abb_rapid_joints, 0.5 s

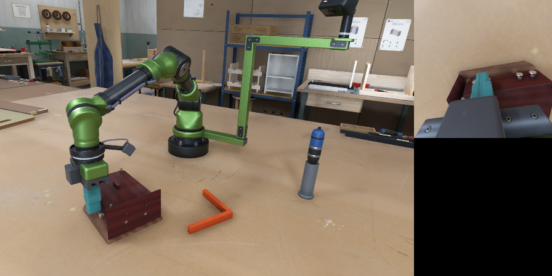R joints -22 55 -31 63 4 81 -8, 550 58 68, 1 0 -100, -38 -92 0, 0. Camera 928 512 450, -85 -39 -35, -44 90 5
MoveAbsJ [-21.7,54.6,-31.0,63.3,3.9,81.1,-8.3], vmax, fine, tool0;
g_MoveTo 0.0;

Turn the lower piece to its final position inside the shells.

MoveAbsJ [-21.2,53.9,-30.9,65.2,4.2,80.0,-9.2], vmax, fine, tool0;
